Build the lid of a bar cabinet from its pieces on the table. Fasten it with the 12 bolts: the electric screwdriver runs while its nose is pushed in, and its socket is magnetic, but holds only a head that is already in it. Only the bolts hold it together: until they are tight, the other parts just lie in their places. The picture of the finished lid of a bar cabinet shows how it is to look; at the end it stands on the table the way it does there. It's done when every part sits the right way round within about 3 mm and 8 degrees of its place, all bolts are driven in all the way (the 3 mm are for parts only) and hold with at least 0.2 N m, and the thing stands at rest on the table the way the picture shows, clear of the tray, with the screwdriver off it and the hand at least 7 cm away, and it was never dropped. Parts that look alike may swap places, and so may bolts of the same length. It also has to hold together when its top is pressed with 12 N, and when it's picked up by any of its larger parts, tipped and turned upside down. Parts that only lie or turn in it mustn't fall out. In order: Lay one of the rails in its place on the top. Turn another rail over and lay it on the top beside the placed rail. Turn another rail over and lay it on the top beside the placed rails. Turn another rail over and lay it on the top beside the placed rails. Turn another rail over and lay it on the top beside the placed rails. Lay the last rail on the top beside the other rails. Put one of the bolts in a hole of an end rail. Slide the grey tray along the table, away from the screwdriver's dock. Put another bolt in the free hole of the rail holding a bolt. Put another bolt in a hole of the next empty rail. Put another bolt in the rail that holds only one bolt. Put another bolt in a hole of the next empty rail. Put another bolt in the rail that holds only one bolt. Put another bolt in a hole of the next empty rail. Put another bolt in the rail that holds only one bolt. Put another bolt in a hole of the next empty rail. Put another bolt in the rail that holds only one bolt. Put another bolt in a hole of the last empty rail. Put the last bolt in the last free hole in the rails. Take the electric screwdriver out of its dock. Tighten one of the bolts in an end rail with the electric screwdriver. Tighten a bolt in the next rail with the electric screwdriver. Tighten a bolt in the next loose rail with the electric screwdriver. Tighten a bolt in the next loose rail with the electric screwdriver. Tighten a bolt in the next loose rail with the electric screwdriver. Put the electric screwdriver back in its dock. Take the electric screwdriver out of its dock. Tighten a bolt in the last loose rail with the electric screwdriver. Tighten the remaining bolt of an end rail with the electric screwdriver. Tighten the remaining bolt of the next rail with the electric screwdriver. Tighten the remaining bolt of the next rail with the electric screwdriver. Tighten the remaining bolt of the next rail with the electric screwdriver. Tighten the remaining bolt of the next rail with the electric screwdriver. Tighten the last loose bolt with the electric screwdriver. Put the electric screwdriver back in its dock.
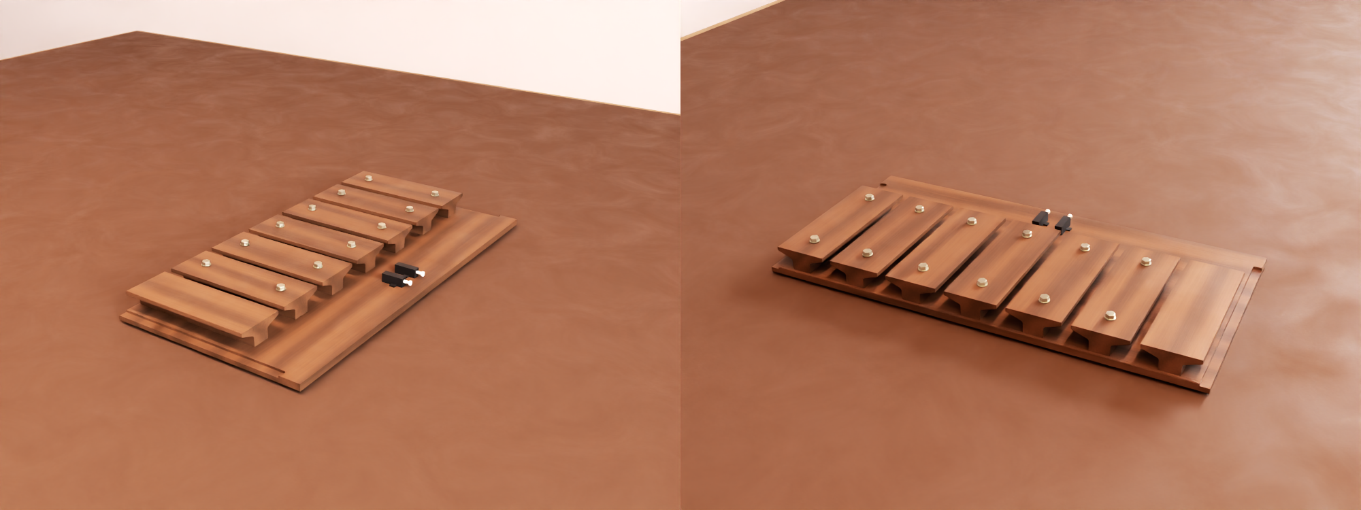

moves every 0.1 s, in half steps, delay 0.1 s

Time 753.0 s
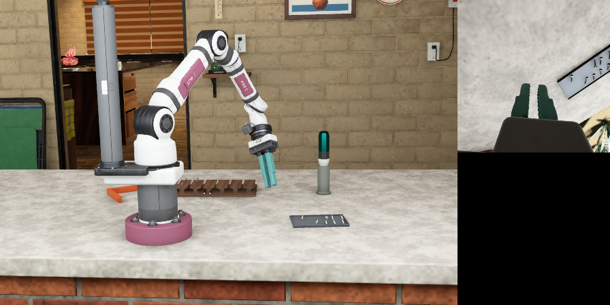C510 R533602673510586450576461448010

R557510438483494528500
R555510436485494527500
R553510437487494527500
R553510437487496527500
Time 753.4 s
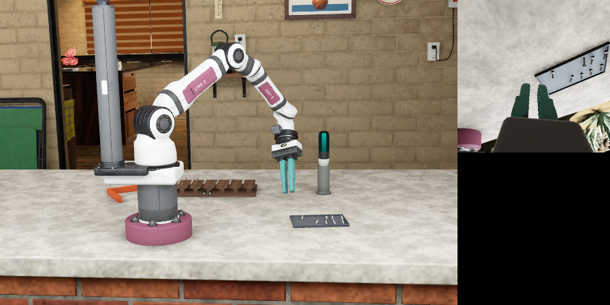C510 R544604660494581441585473455010

R552510441489496527500
R548514444491494526500
R543516449492494524500
R536520456494496520500
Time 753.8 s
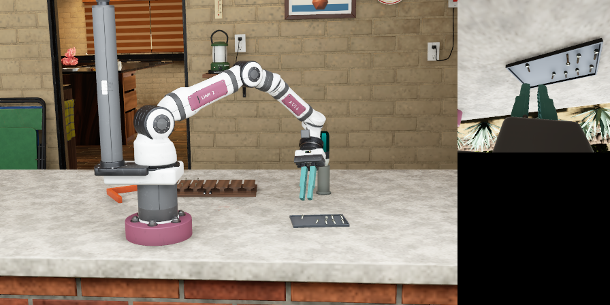C510 R554607648480574436590489458010

R530522466495496515500
R518522476
R505522485498498502500
R501514494
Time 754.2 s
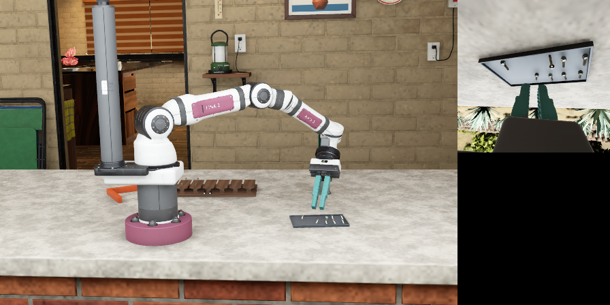C510 R559611641474570434592496460010

hold
hold
hold
hold
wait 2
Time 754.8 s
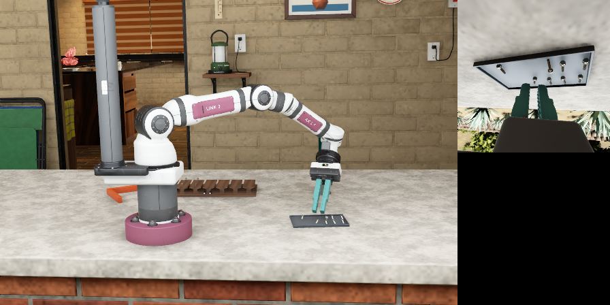C510 R559612641474570434592496460010

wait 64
R499506494500498500500
R498512490500496500500
R496512491500496500500
R494512491500496500500
R496512491
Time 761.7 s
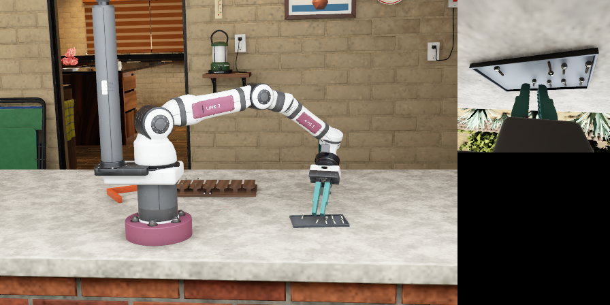C510 R559614639476570433593496463010

R496510491500498500500
R498508492
R499506496
R500502498
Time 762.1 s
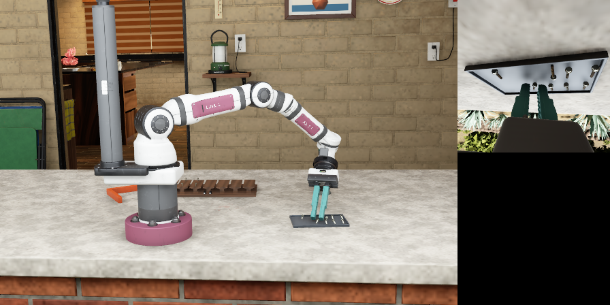C510 R558616637477570433593496464010

R500502498
hold
hold
R502500500500500500490
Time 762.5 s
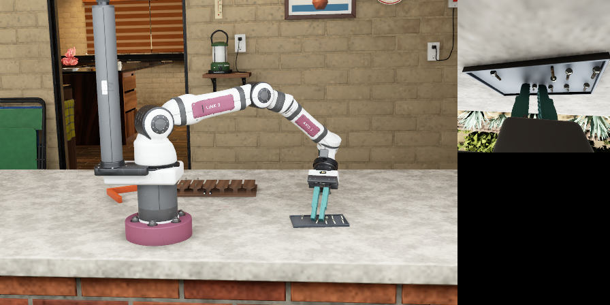C510 R558617637477570433593496464010

hold
hold
hold
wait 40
R498492500
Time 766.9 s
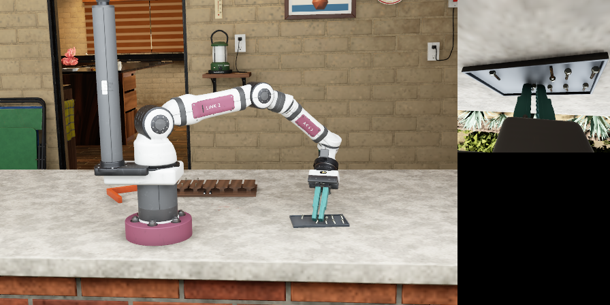C510 R558617637476570433593496464006

R498478502502500500500
R491464514506496501500
R474454532515490503500
R456454547522486506500
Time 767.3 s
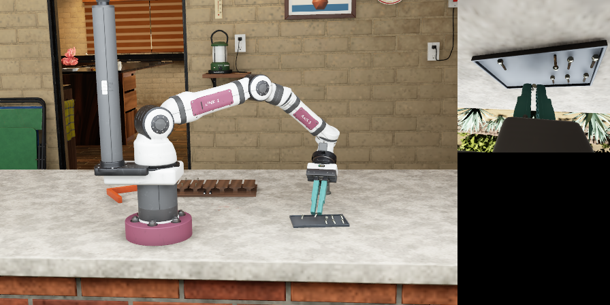C510 R556610640479574436595498467006

R446462557528484509500
R443472562531482510500
R444478566533482510500
R446482566533482510500
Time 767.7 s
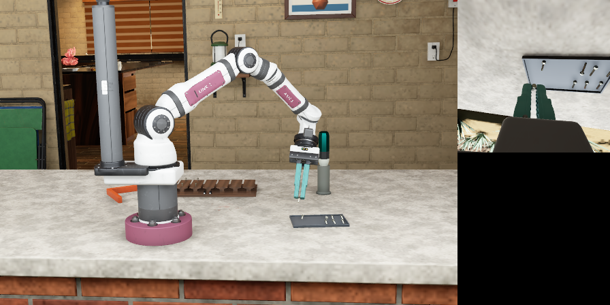C510 R545604653483585450598509481006

R446482566533482510500
R446484566532482508500
R444488568532482508500
R442492568533482510500
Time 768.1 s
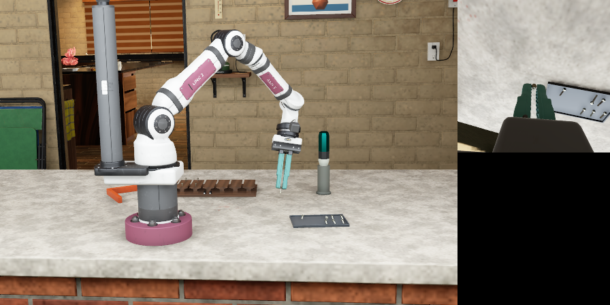C510 R534601667484593468599516498006

R444494568533482510500
R446496568534480510500
R446496566534480508500
R443498564532482508500
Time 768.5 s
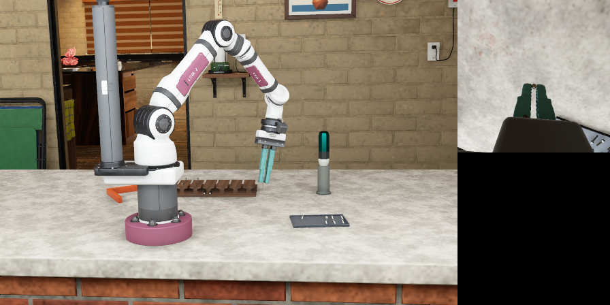C510 R522600682482598487597520516006

R444498566533482510500
R444498566534480510500
R444498566534480508500
R446500566534480508500
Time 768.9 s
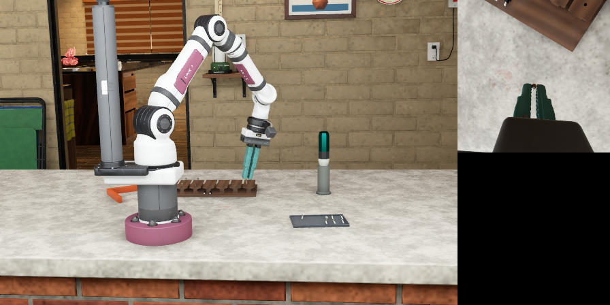C510 R510600696478597507592519534006

R448500565534480510500
R450500565533480510500
R449500563532480508500
R445502564534482508500
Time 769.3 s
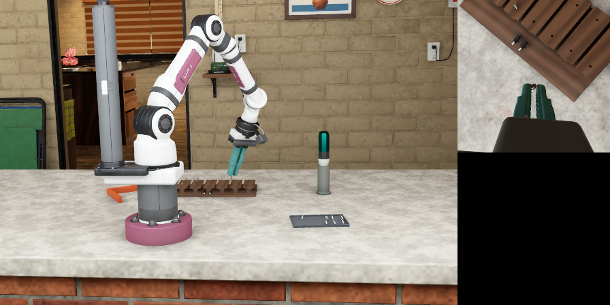C510 R500600710470592525585514550006

R443506562534482510500
R445512562532482508500
R450516559530482508500
R457520551526484507500
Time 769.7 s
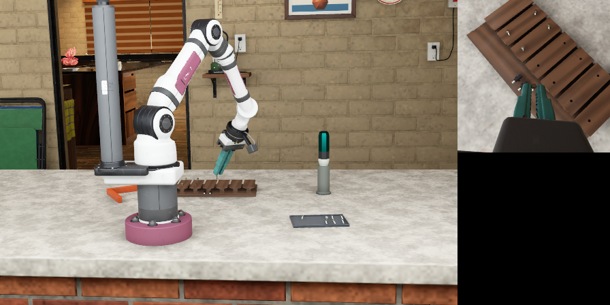C510 R489602721462584538578507562006

R467522541521488504500
R479524527515494501500
R493522514
R499516506502500502500
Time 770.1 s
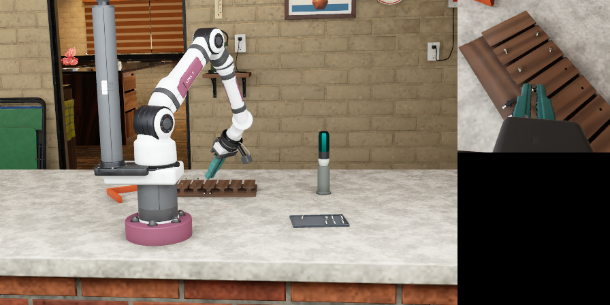C510 R483607729457578546573501568006

hold
hold
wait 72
R500502500
R500506500
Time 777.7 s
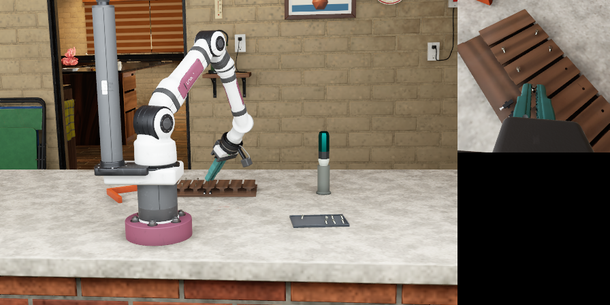C510 R484608729457578546573501568006

R502506500
R502504500
R502504500
R500504502
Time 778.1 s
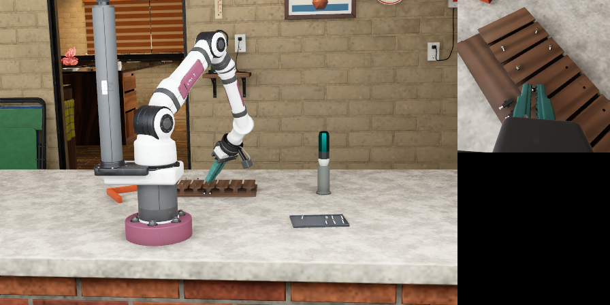C510 R484609729457578546573501568006

R500504502
R500506500
R500508500
R500500500
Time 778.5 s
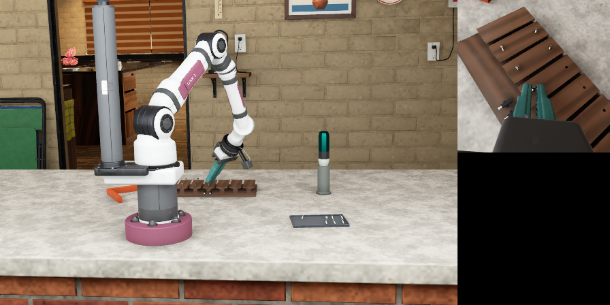C510 R484610729456577546573501568006

hold
hold
hold
hold
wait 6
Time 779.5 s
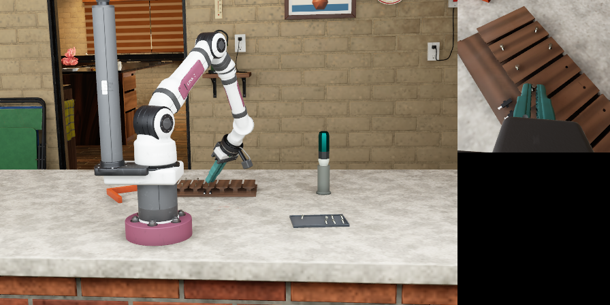C510 R484610729457578546573501568006

hold
R500496500
R500494500
R500494500
R500494500
hold
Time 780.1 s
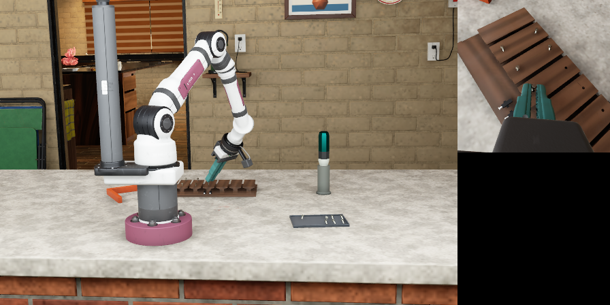C510 R484609729457578546573501568006

hold
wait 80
R500500502502500498500
R500502502506500497500
R502504502506500497500
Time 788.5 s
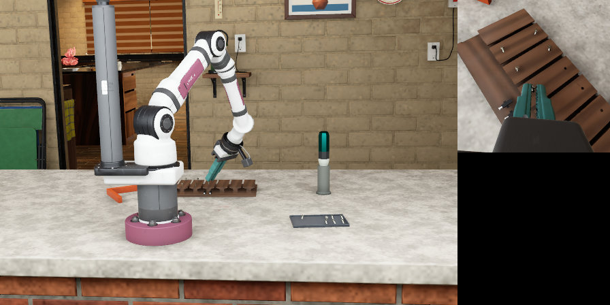C510 R484608730458578547573499568006

R502506502
hold
R500504500
R500504500
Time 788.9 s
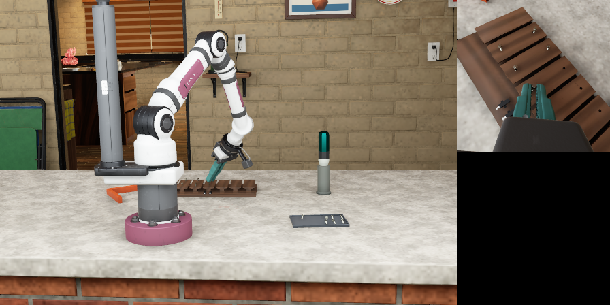C510 R484609730458577548573497568006

R500504500
R500506500
R502508500
R500500500
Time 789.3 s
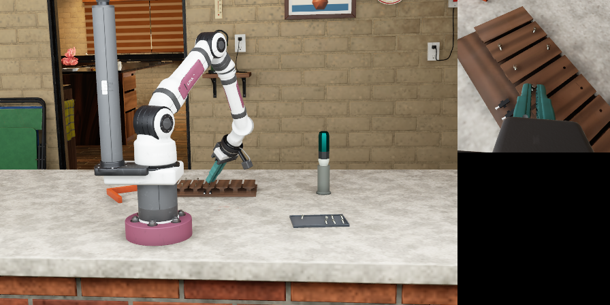C510 R484610730458577548573497568006

hold
hold
hold
hold
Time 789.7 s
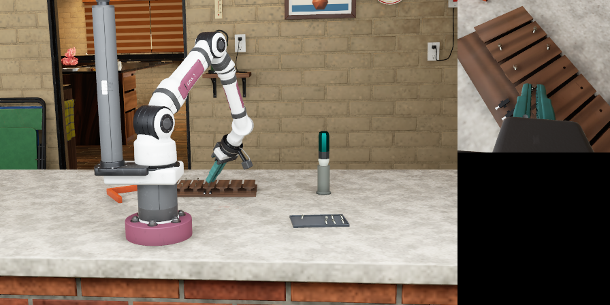C510 R484610730458577548573497568006

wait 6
R500498500
R500496498
R500494498
R500492500
R500494502
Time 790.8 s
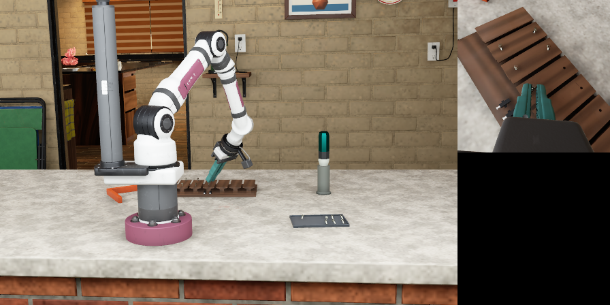C510 R484609730458577548573497568006

hold
hold
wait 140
R500502498502500498500
R499504496504500497500
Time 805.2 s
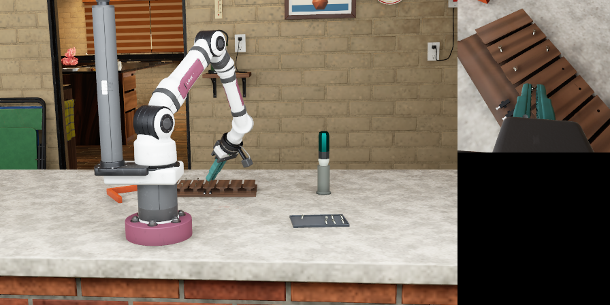C510 R484608730458577548573497568006

R500504498504500497500
hold
R500504500
hold
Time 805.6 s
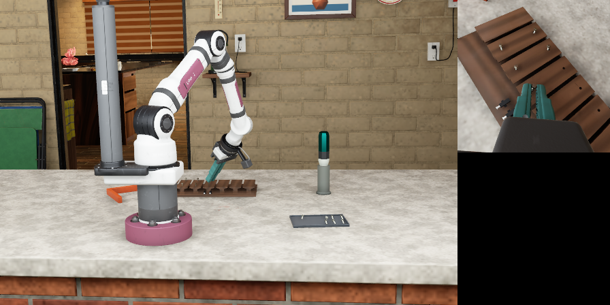C510 R484609730460577550573495568006

R500504500
R498506500
R498508500
R500508500
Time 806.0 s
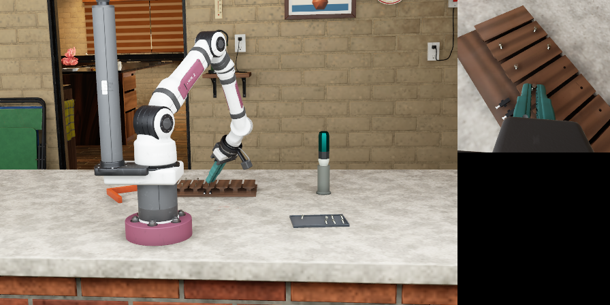C510 R484610730460577549573495568006

R502508500
R502508502
hold
R500502500
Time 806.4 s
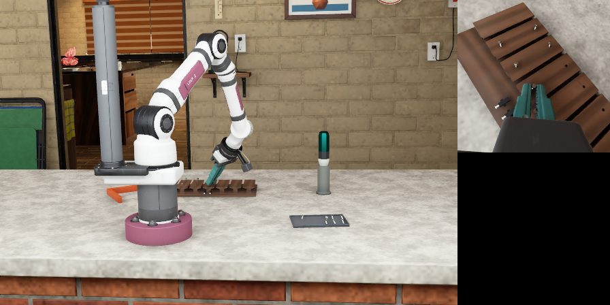C510 R484612730460577549573495568006

hold
hold
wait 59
R500500500502500500514
R500500500502500500504
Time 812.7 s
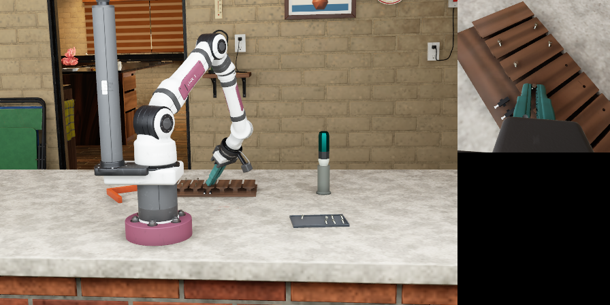C510 R484612730460577550573494568006

R500500500500500500500
hold
R500498500
R500486500
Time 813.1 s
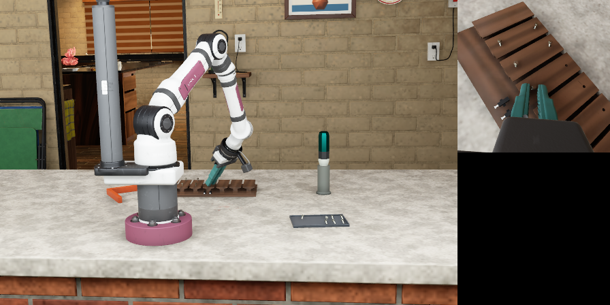C510 R484612730460577550573494568010

R505476495498500498500
R520472478491504496500
R537476460485508495500
R551482447478512492500
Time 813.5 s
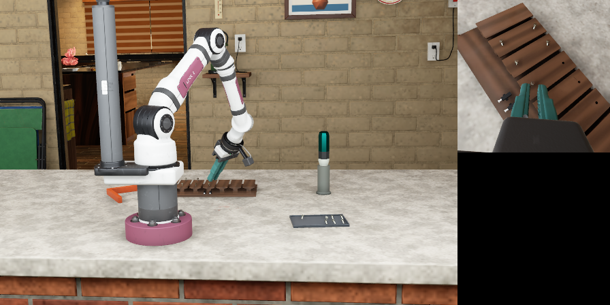C510 R488606725463580547575496566010

R559490439474514491500
R564494432471514489500
R568494430469514488500
R568492432469516488500
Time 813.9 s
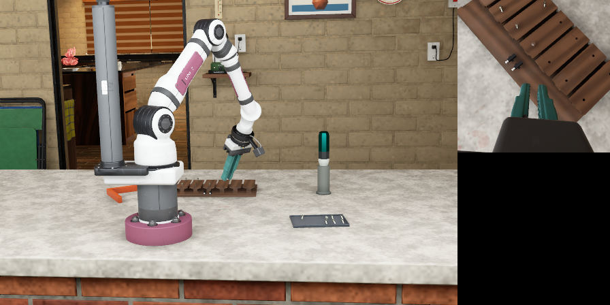C510 R501604711473590533582503558010

R566492432469516488500
R568496430467516486500
R571502427467516486500
R573502426467516486500
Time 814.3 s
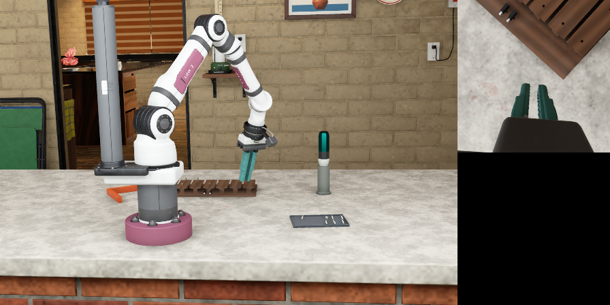C510 R515603696484597515588507547010

R575500426465516487500
R575500426465518487500
R575502424464518485500
R575502426464516485500
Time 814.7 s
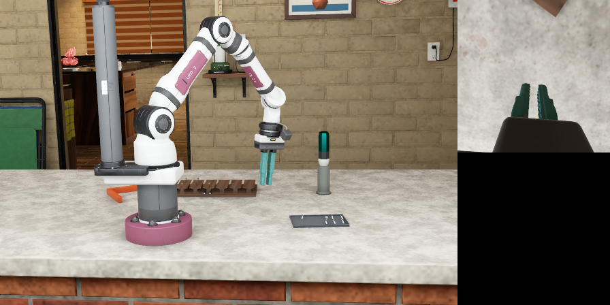C510 R531603680493599493594509533010

R577500426465516487500
R577502426467518486500
R574506422466518484500
R578510421466516484500
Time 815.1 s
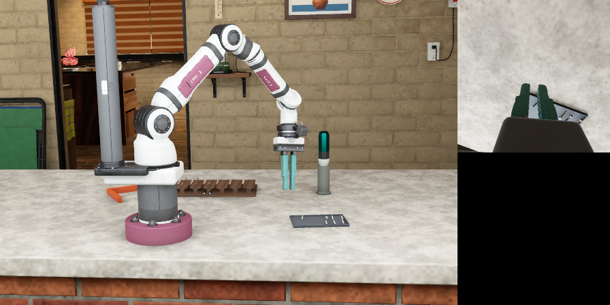C510 R546604664499596470598507519010

R580510421464516485500
R581514423464516485500
R576520428467516486500
R563524439473514487500
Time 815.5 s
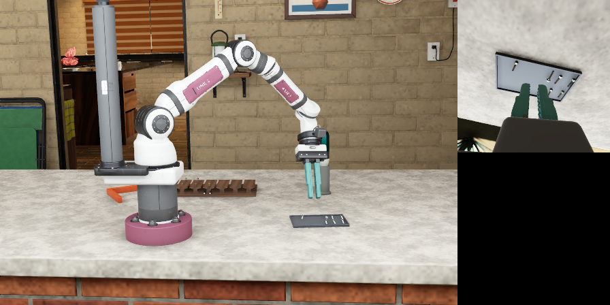C510 R562606648502586449600502506010

R550528452478510490500
R530528468486504493500
R513524481493500495500
R502514491
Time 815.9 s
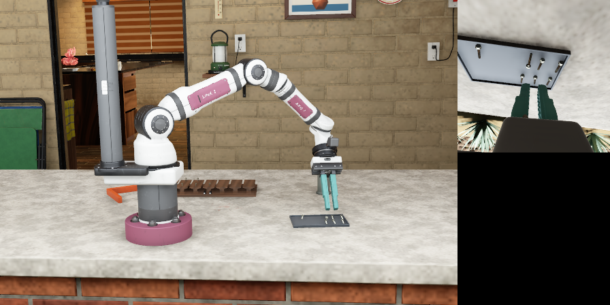C510 R569612640503580440600497501010

hold
hold
hold
hold
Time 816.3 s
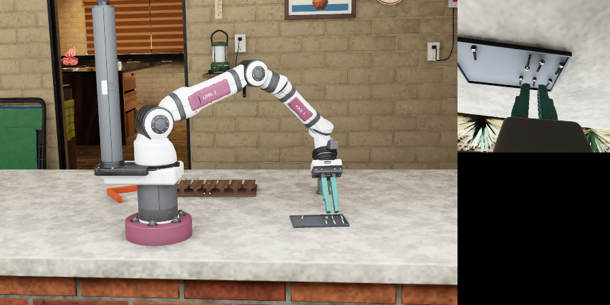C510 R569612640503580440600497502010

hold
hold
hold
hold
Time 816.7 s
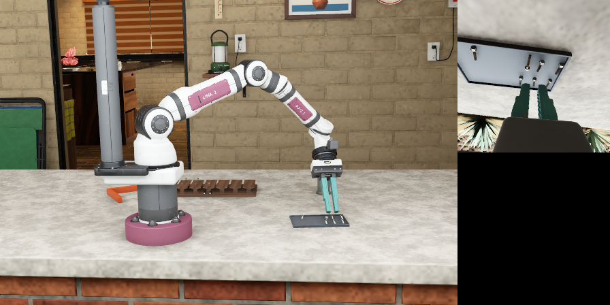C510 R569612640503580440600497502010

hold
hold
hold
hold
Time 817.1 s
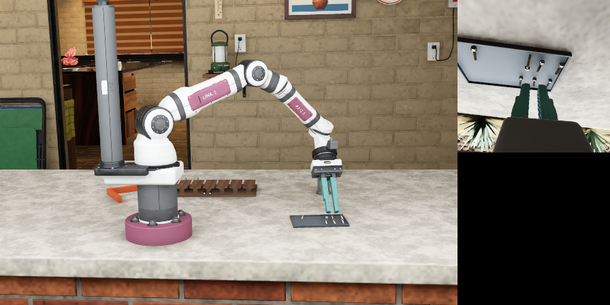C510 R569612640503580440600497502010

hold
hold
hold
hold
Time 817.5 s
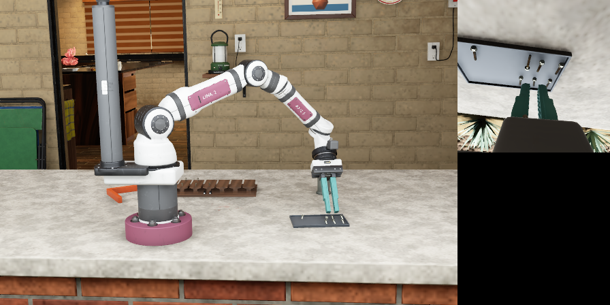C510 R569612640503580440600497502010

hold
hold
hold
hold
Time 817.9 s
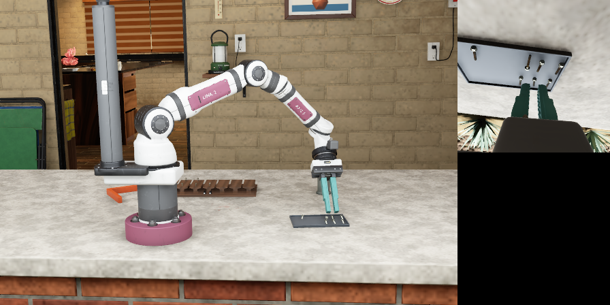C510 R569612640503580440600497502010

hold
hold
hold
hold
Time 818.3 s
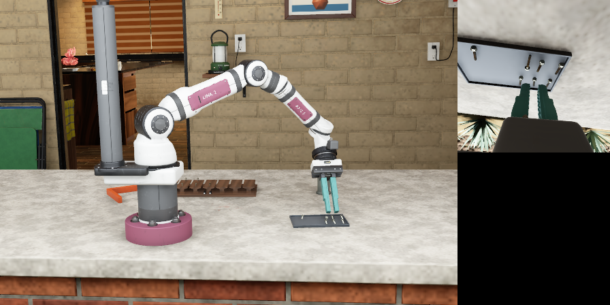C510 R569612640503580440600497502010

hold
hold
hold
hold
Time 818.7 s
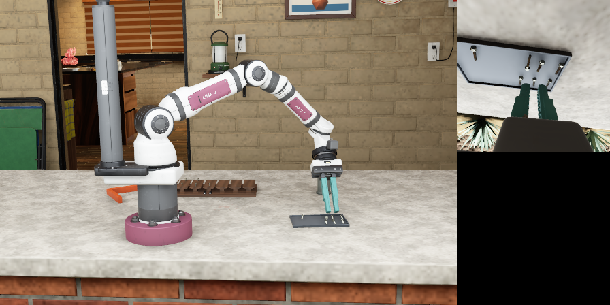C510 R569612640503580440600497502010

hold
hold
hold
hold
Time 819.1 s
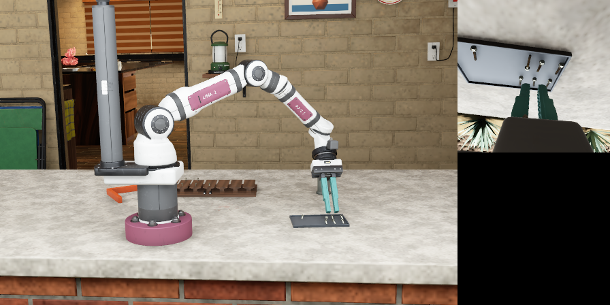C510 R569612640503580440600497502010

hold
hold
hold
hold
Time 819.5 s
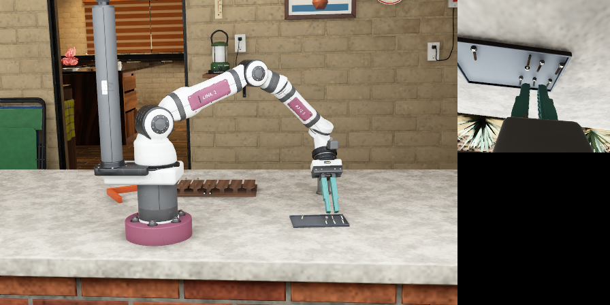C510 R569612640503580440600497502010

hold
hold
hold
hold
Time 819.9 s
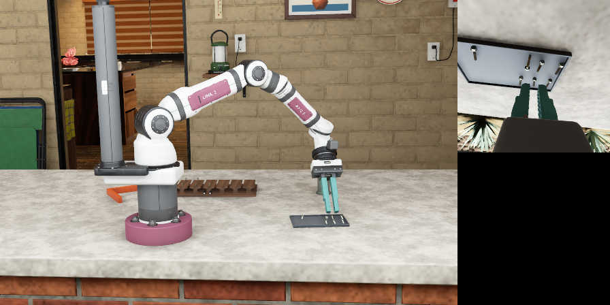C510 R569612640503580440600497502010

hold
hold
hold
hold
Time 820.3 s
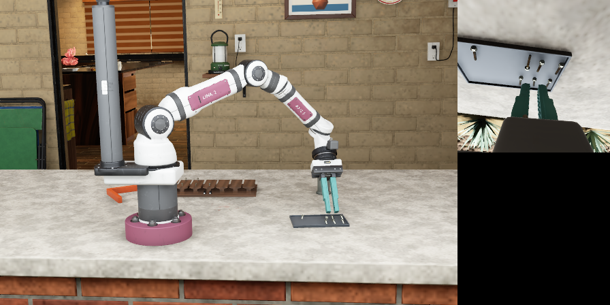C510 R569612640503580440600497502010

hold
hold
hold
hold
